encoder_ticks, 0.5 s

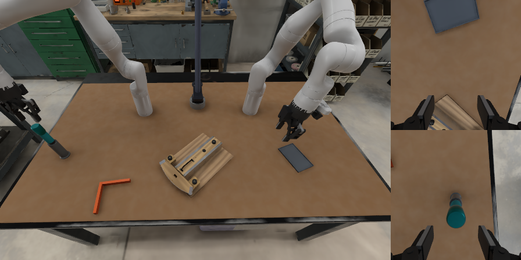R joints -20 25 46 88 -23 72 63, 372 -685 271, 8 -1 -100, -12 -99 0, 62. L joints -41 19 -46 106 8 60 80, 429 330 231, 1 -12 -99, 100 6 0, 60. Camera 879 -33 772, -65 1 -76, 2 100 0
1817,2338,2577,3048,1781,2869,2769,62,1581,2266,1530,3248,2133,2735,2961,60

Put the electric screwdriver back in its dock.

done
